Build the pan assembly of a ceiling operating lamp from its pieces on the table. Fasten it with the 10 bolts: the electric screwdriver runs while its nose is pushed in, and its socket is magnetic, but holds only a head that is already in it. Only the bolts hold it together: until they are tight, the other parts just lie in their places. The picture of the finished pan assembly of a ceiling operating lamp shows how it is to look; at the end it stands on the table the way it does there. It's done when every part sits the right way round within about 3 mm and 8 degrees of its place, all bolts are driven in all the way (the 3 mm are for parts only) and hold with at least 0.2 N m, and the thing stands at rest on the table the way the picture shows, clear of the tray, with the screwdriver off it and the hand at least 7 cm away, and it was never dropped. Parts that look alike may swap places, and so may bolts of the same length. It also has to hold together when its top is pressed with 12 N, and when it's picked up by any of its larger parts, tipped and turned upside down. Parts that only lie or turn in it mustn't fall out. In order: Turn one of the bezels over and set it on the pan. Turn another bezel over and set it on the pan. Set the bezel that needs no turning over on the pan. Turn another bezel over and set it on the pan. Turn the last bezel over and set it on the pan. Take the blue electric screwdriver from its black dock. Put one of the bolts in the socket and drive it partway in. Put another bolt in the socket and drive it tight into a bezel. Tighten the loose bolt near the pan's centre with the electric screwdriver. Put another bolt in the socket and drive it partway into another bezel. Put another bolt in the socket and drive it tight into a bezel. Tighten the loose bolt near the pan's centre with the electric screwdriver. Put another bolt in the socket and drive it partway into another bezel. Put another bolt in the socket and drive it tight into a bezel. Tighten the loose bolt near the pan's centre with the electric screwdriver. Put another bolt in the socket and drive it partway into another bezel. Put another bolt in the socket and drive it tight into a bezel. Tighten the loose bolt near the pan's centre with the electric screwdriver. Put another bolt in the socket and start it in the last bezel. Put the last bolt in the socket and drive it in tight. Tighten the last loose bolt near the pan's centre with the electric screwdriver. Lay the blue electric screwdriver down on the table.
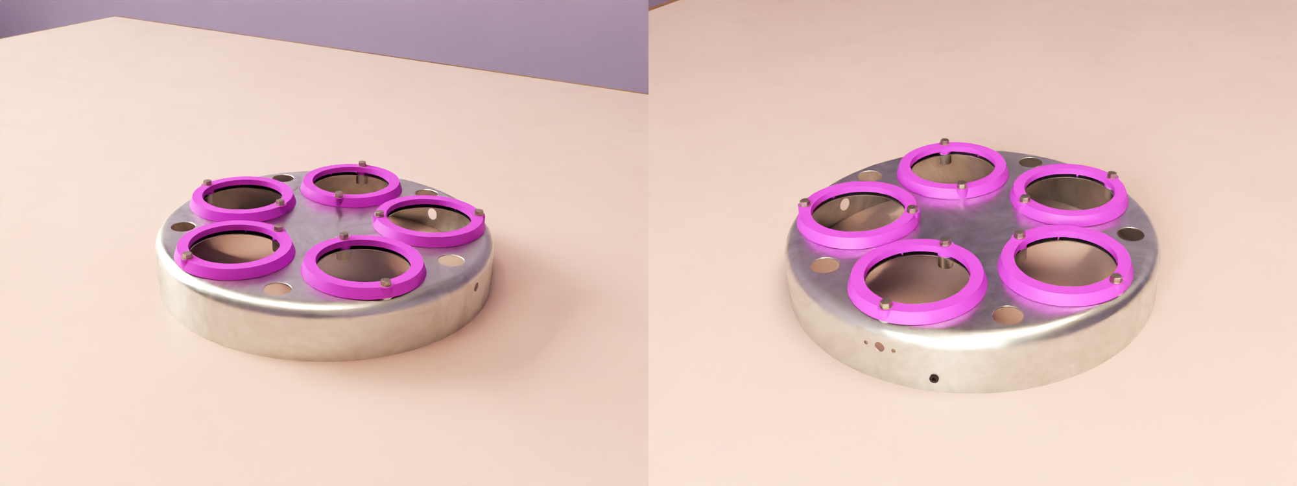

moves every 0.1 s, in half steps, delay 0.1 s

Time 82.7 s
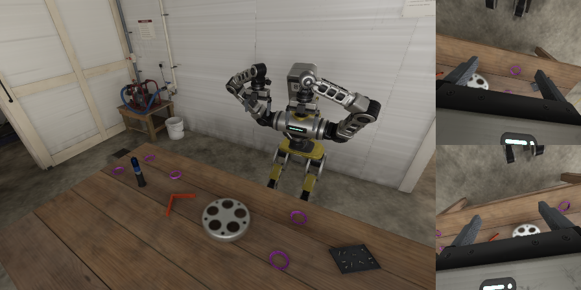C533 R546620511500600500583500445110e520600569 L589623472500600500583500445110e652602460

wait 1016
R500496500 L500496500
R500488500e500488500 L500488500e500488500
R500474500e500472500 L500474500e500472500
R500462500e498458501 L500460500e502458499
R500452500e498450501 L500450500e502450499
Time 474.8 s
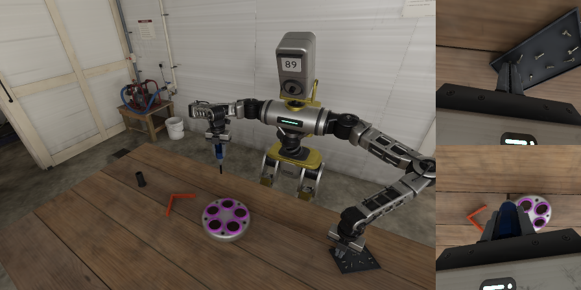C533 R495650462500600500594500467033e465617524 L607710370500600500576500435002e670628392

L466442513512478514500
R504498495 L439444521520464523500
R509498477 L417462526531452530500
R518498455 L404478529541444533500e478508488
R530498433e500486423 L403484530544442531500
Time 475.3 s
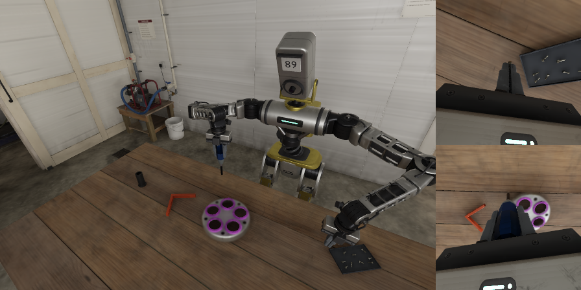C533 R497650458500600500594500467033e465617518 L590699376476595518591528468002e668627391

R540500419e505478409 L404484529547444529500e473520491
R546502410e513470403 L404484532553448525500
R547504407e520476403 L404488532558452522500
R542496408 L403484530561454520500
R541496409 L404486532564456518500
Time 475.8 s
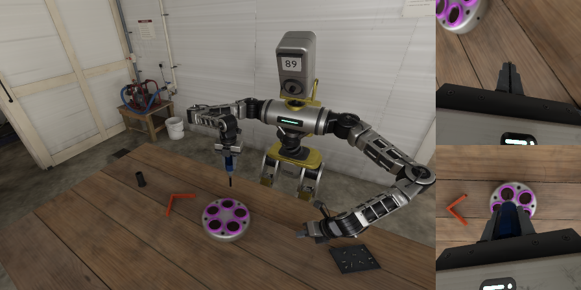C533 R508650434500600500594500467033e469611493 L564695384444571542583547532002e659635389

R542496408 L405482531565460515500
R543500409 L409482529568466513500e447548504
R542498410 L409480529571472511500
R542498410 L410482528569478510500e437568520
R542498410 L421490525559484509500e439576531
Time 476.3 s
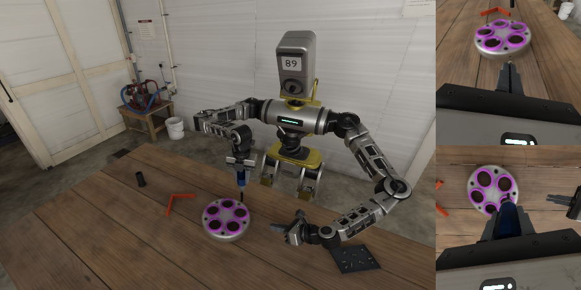C533 R519650410500600500594500467033e482609470 L539689392424533556563518576002e643650391

R540502419 L435502521547488505500e444568535
R529516443 L450516518528494503500
R517528465 L463528517513496501500
R506534484 L475530514e472528523
R501528494 L486526512500500500500
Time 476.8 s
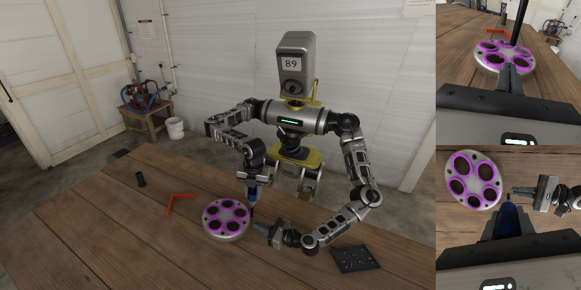C533 R526655396500600500594500467033e492611459 L527694397419516557558500582002e631662398

R498514501 L494514506
L498504501500500500500
L500500500
hold
hold
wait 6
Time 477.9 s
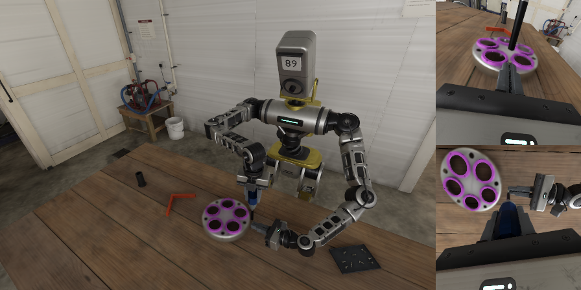C533 R525657396500600500594500467033e492612459 L526696398420516557558500581002e630664399

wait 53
R500500500
R502506503
R503514505
R502518506
R501518504
R501512502
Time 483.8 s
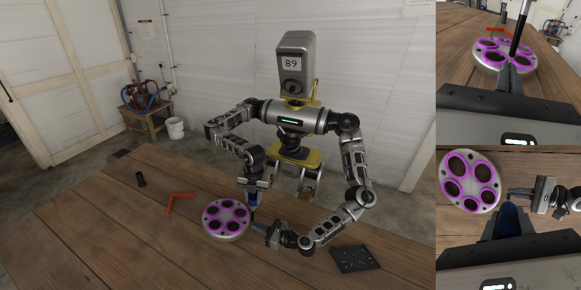C533 R526661397500600500594500467033e491614460 L526696398420516557558500581002e630664399

R502508499 L500498500
R502504499
R502504499
R502504499
R502504499
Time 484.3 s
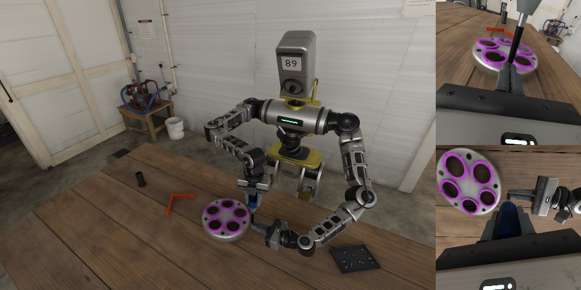C533 R526663397500600500594500467033e491615460 L526696397420517557558500582002e630664399

R500506500
R500510500
R498512501
R500512500
hold
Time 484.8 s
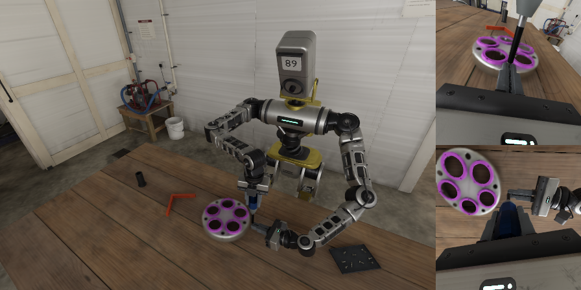C533 R526665397500600500594500467033e491616460 L526696397420517557558500582002e630664399

hold
hold
hold
R500502500
R500498500
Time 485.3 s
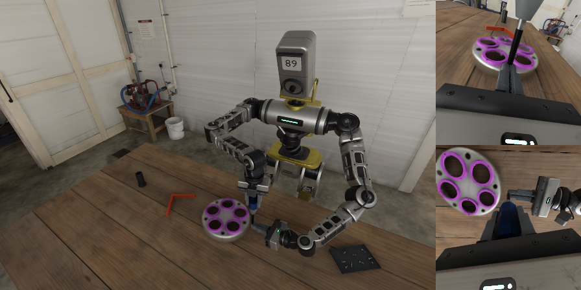C533 R526665397500600500595500467033e491616460 L526696397420517557558500581002e630663399

R500496500
R500496500
hold
hold
hold
hold
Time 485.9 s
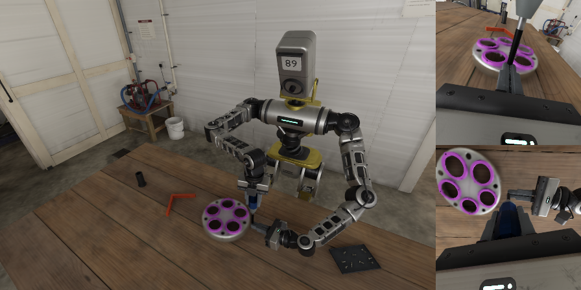C533 R526664397500600500594500467033e491616460 L526696397420517557558500581001e630663399

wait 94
L500500500500500500514
L501500502500500500510
hold
hold
L500500500
hold
R497496502 L505498497
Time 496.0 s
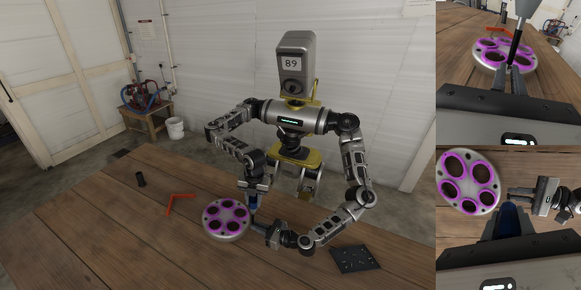C533 R526664397500600500594500467033e491616460 L526696398420517557558500582011e630664399

R487486506 L519488485
R470484513e479486519 L538482475498500497500
R443496526 L563484468493500486500e559474480
R423512536 L583492467488500474500
R416520536e453510552 L595502466485498467500
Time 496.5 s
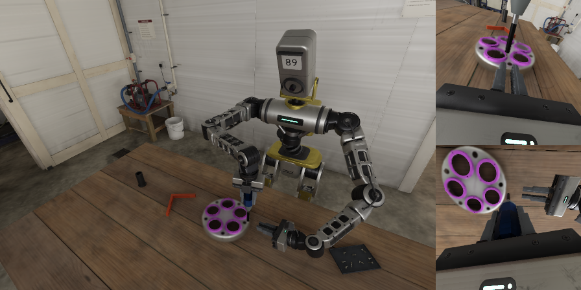C533 R517664401500600500594500467033e484616467 L536693392421524556558499582011e642658395

R425514528 L600504466482498462500
R444512525 L602510466481496460500
R465508516 L602514466481496460500
R486500507 L601508465481496460500
R497498502 L600506466480496458500
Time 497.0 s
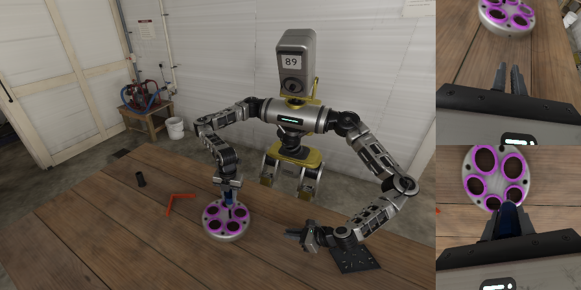C533 R502667407500600500594500467033e478617475 L563695383434559546553493584011e661642393

L600506466478496459500
L602508466479496461503
L604506465479494461500
L604506465478494459496
L607504466476494460500
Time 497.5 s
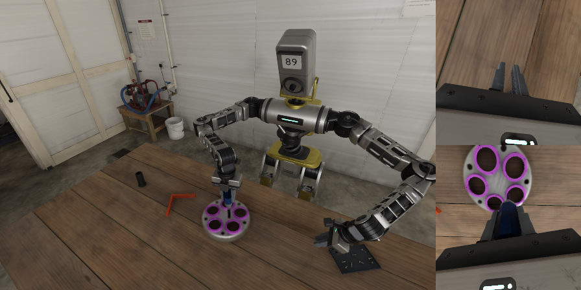C533 R502667407500600500594500467033e478617475 L590696373459587529546492589013e673630395

L610504466478492462500
L611504465476492463500
L607508466476492463500
L593520467478494467500
L573532473485496474500
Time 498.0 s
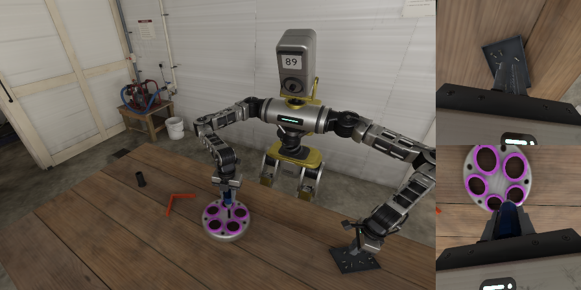C533 R502667407500600500594500467033e478617475 L619698364490599506537498593010e681624400

L541538485490496485500
L514532496
L501518502499500498500
hold
hold
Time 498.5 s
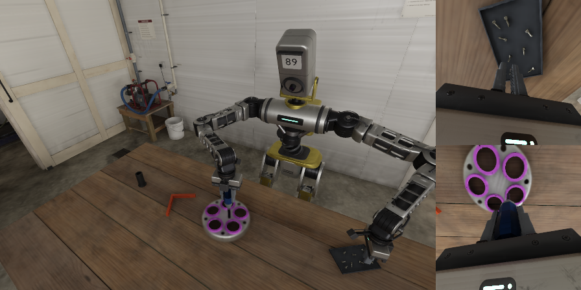C533 R502667407500600500594500467033e478617475 L626705361500600500535500594010e681625401

hold
hold
hold
L500500500
hold
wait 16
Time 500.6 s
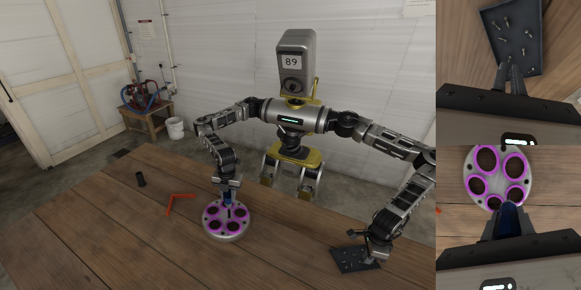C533 R502667407500600500594500467033e478617475 L626705361500600500535500594010e681625401

hold
hold
hold
hold
hold
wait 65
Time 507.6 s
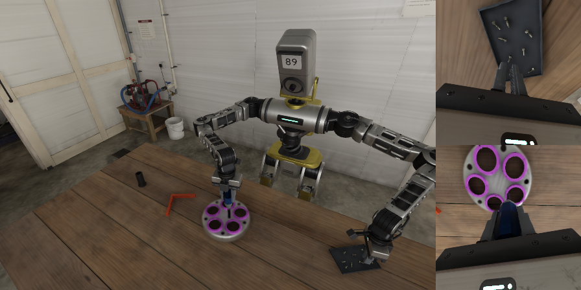C533 R502667407500600500594500467033e478617475 L626705361500600500535500594010e681625401

hold
hold
hold
hold
hold
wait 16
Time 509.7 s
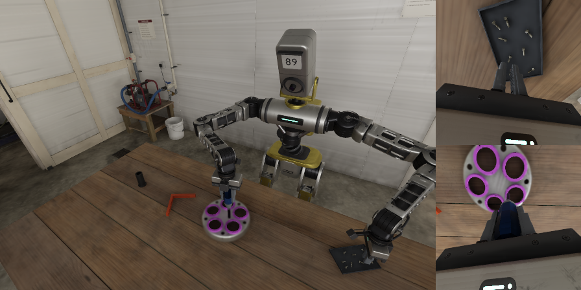C533 R502667407500600500594500467033e478617475 L626705361500600500535500594010e681625401

hold
hold
hold
hold
hold
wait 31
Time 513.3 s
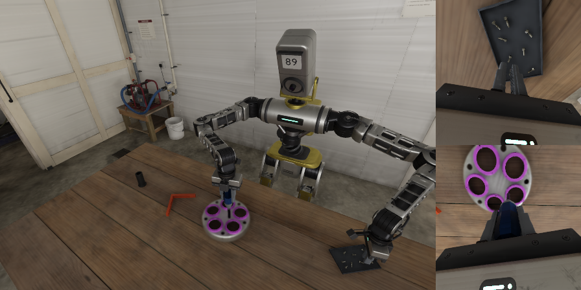C533 R502667407500600500594500467033e478617475 L626705361500600500535500594010e681625401

hold
hold
hold
hold
hold
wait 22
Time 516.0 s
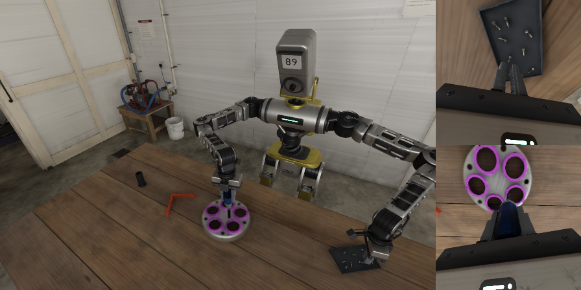C533 R502667407500600500594500467033e478617475 L626705361500600500535500594010e681625401

hold
hold
hold
hold
hold
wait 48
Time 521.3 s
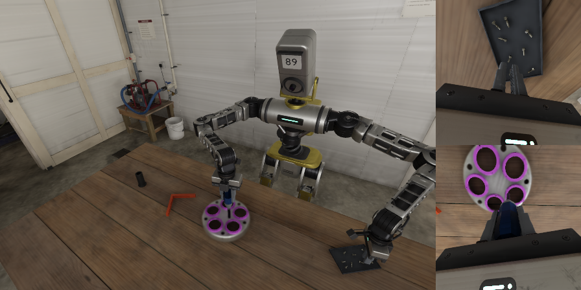C533 R502667407500600500594500467033e478617475 L626705361500600500535500594010e681625401

hold
hold
hold
hold
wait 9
R499502503 L498512501500508500500
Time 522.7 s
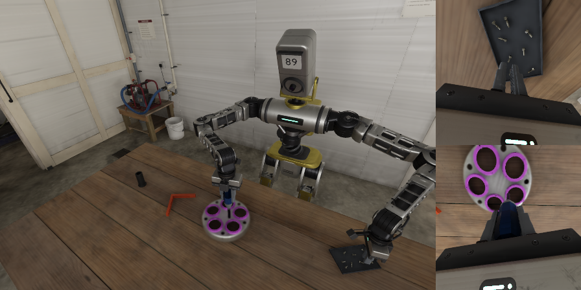C533 R502667407500600500594500467033e478617475 L626705361500600500535500594010e681625401

R500506507 L497524499500516500500
R500508507 L497526499500516500500
R499506506 L500518500
R499506503 L500512500
R501506502 L500508500
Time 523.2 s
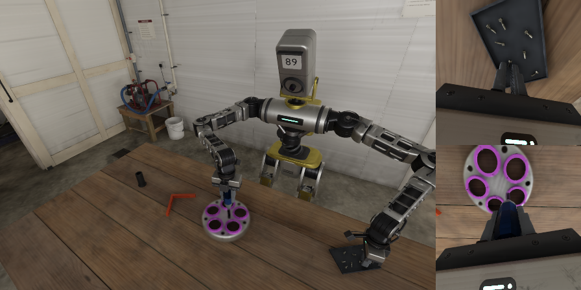C533 R502669409500600500594500467033e477618476 L626711361500600500544500590010e680627400

R500504500 L500506500
R500502500 L501504502
R500502500 L501504502
R503500501 L500504500
hold
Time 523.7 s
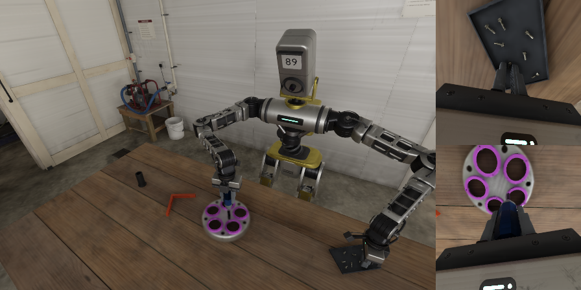C533 R502671409500600500594500467033e477619476 L626712361500600500544500590011e679628400

R504498502
R499498503
R495498503
hold
R496498498
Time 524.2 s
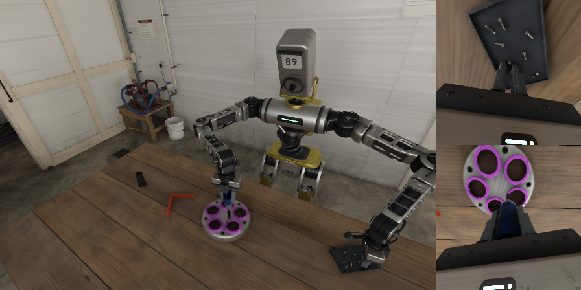C533 R502671409500600500594500467033e477619477 L626712361500600500544500590011e679628400

R497498495
R500498493
R506496494
R508496497
R507498503
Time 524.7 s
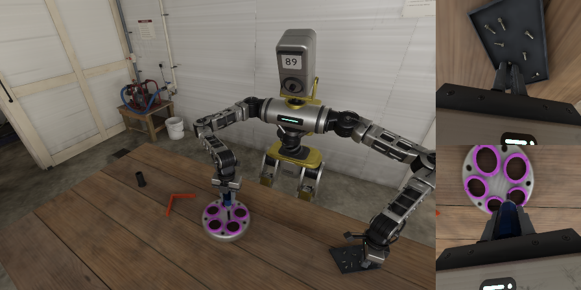C533 R502671408500600500594500467033e477619476 L626712361500600500544500590011e679628400

R503498505
R499500503
R497500499
R497500499
hold
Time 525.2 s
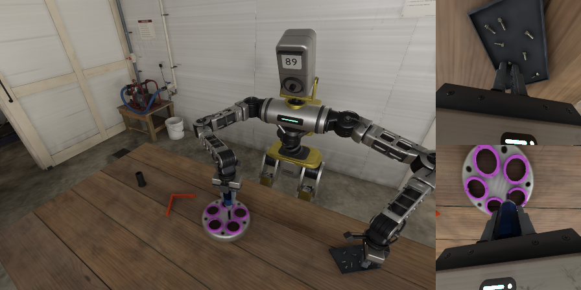C533 R502671409500600500594500467033e477619476 L626712361500600500544500590011e679628400

hold
hold
hold
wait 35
L500502500500502500490
R500500500
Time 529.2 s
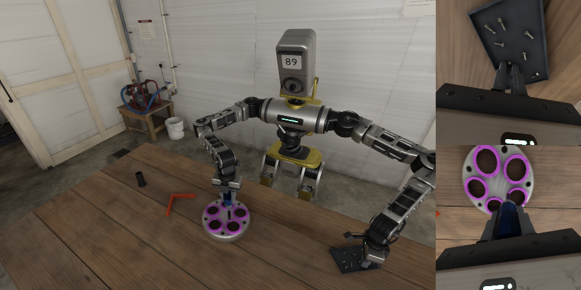C533 R502671409500600500594500467033e477619476 L626712361500600500544500590006e679628400

R500502500 L500502500500500500500
R502502499
R502502499
R500502500
hold
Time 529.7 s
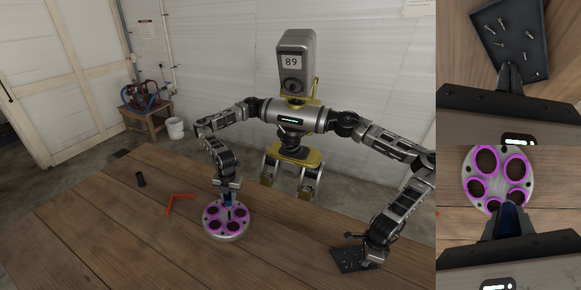C533 R502672409500600500594500467033e477620476 L626712361500600500544500590002e679628400

R500502500
hold
hold
hold
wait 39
R499502498 L500486500
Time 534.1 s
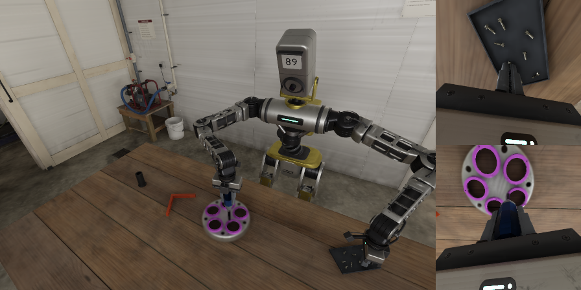C533 R502672409500600500594500467033e477620476 L626712361500600500544500590002e679628400

R498502497 L497464502501500502500
L475448509504500507500
R502502499 L448444520509502513500
L424460531515504519500
R501502502 L410478538519504526500
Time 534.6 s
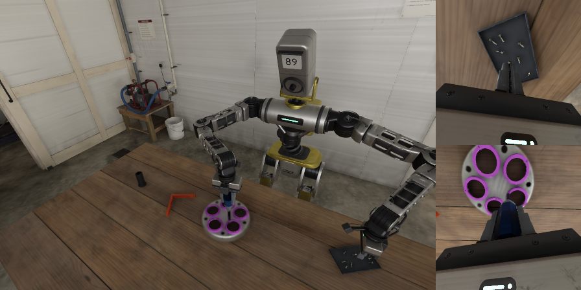C533 R502672409500600500594500467033e477620476 L616700365491599506546499589002e679626399

L402492540519504528500
R498502501 L398494541519504528500
R497502499 L398492541519504528500e465520480
L398488541519504528500
R497504499 L399490543516504528500
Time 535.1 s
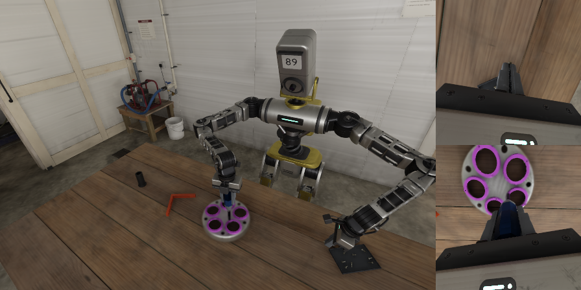C533 R502672409500600500594500467033e477620476 L589698376467591524550496587002e671632394

R499506498 L399492543516504528500
R499508498 L399492540517504530500
R499508498 L400490537517504530500
L401492539517504530500
R500506500 L399492540517502530500
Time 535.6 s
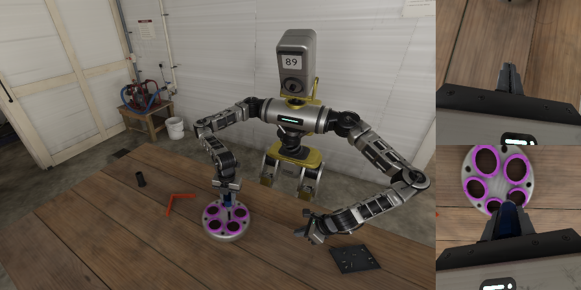C533 R502673409500600500594500467033e477620476 L562695387446575539554496584002e658641391

L400492541516502528500
R498506501 L402492540516502528500e442538502
L402490540515502531500
R497508499 L403488538515502531500
L407492537515502526500
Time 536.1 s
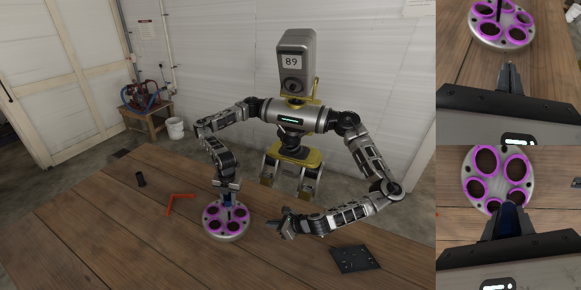C533 R502673409500600500594500467033e477620476 L536693398430551550557498582002e642653393

R499508498 L413496535514502525500
L429508530509500518500
L448522522505498511500
R500506500 L466534518
L477534515
